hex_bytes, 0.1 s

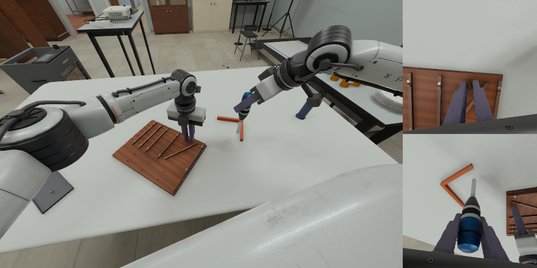R 148 310 392, -34 84 42, -78 0 -63, 37. L -52 459 357, 0 100 0, 96 0 -28, 14. Base. Head -20 50. Camera 495, 0 77 64, 100 0 0

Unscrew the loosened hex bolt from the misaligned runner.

800800800800800800C918067FF804800800800E3E800800800800800
